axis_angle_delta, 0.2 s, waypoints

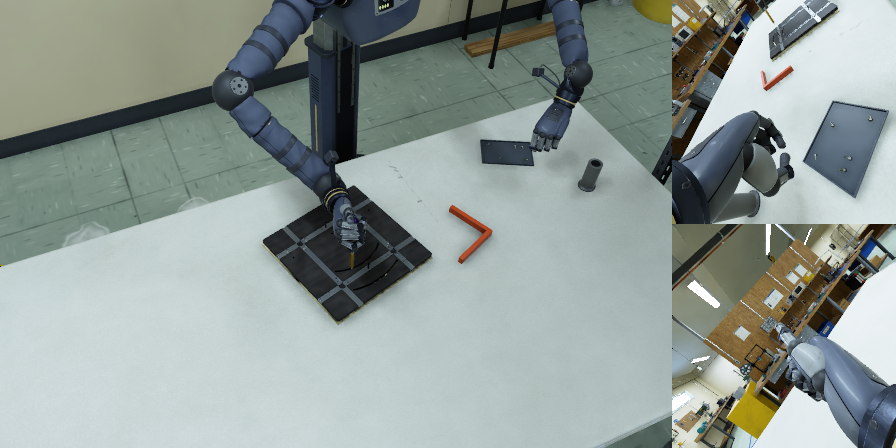R 595 -464 244, 94 33 10, 31 -94 13, 0, tips 65 96 80, 22 34 64, 5 30 59, -12 27 53, -28 40 71. L 556 186 73, 0 0 -100, -22 97 0, 0, tips 18 -36 107, 19 -59 108, 7 -43 74, -9 -40 66, -21 -39 59. Base. Camera 1246 -1119 1369, -49 41 -77, 64 77 0

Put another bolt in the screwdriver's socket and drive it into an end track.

right position: 0.2 -4.6 0.0; rotation: -0.36 -0.27 -0.89 5.3; thumb: -0.1 0.0 0.0; index: 0.0 0.0 -0.1; middle: 0.0 0.3 0.1; ring: 0.0 0.2 -0.2; little: 0.0 0.0 -0.3
left position: -0.1 0.1 0.0; rotation: 0.00 -0.39 -0.92 1.0; gripper: 0.0; thumb: 0.0 0.0 0.0; index: 0.0 0.0 0.0; middle: 0.0 0.0 0.0; ring: 0.0 0.0 0.0; little: 0.0 0.0 0.0
